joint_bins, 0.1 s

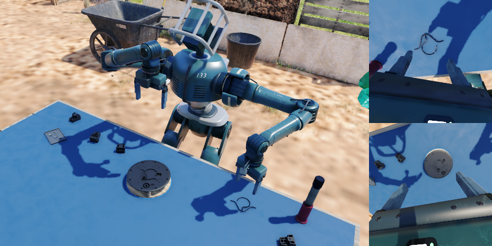R joints 108 12 -69 83 -74 116 -102, 416 -17 372, 0 0 -100, 0 100 0, 110. L joints 123 82 -129 110 -88 83 6, 382 421 118, 0 0 -100, -35 -94 0, 78. Torso joints 328. Base. Camera 1257 552 980, -74 -36 -57, -48 87 7

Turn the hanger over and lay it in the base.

128 128 128 128 128 128 128 255 117 125 124 126 123 114 130 181 128 128 128 128
